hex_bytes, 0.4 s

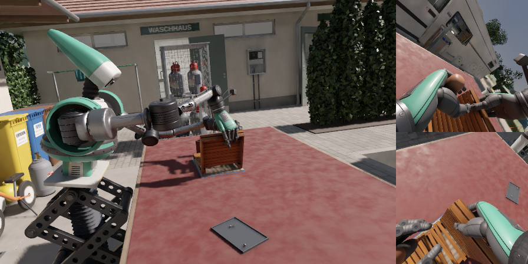R 111 315 1177, -4 89 45, 51 40 -76, 0, tips 25 46 124, 19 69 123, 3 52 127, -13 55 121, -28 103 103. L 137 284 1247, 1 5 -100, -100 -2 -1, 31, tips 13 -16 125, 21 -63 126, 4 -63 125, -13 -63 121, -27 -65 109. Base. Camera 481, -2 22 97, 100 9 0

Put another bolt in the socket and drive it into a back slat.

800800800800800800FFF8007F980C8008008008068088047FF83C8168008008007FA7FF8257FC7DB801C3B800800800800800800800800800800800800800800800800800800
